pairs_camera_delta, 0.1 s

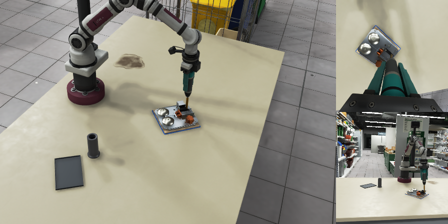R 85 -113 1550, -2 70 72, 55 -59 59, 35. Camera 1820, 7 -76 -64

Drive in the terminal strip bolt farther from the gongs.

position x=-3 y=+9 z=+8 rotation rx=+5.0 ry=+1.5 rz=-1.4 grip=-35
